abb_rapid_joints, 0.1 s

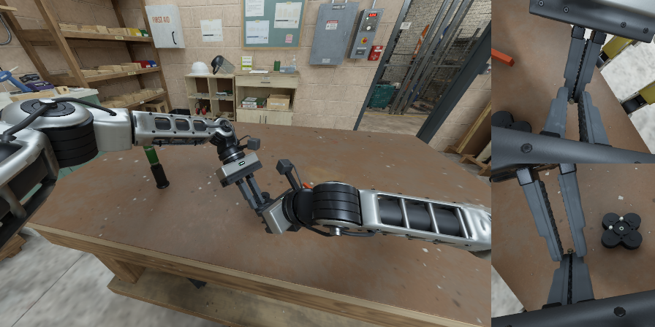R joints 69 41 -81 130 -138 64 48, 410 -12 103, 50 50 -71, 71 -71 0, 2. L joints 98 20 -112 74 -30 75 82, 423 1 118, -50 -50 -71, -71 71 0, 14. Torso joints 316. Base. Camera 128 7 447, 82 6 -57, 8 -100 0
T_ROB_R: MoveAbsJ [68.5,40.8,-81.0,130.0,-137.6,63.6,47.8], vmax, fine, tool0;
T_ROB_R: g_MoveTo 1.6;
T_ROB_L: MoveAbsJ [98.3,19.8,-112.4,73.6,-29.7,74.8,81.9], vmax, fine, tool0;
T_ROB_L: g_MoveTo 14.1;
Set_torso [316.2];
Set_base [0.0,0.0,0.0];

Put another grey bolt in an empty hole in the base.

T_ROB_R: g_MoveTo 0.0;
T_ROB_L: MoveAbsJ [98.1,19.9,-112.5,74.2,-29.8,74.2,82.1], vmax, fine, tool0;
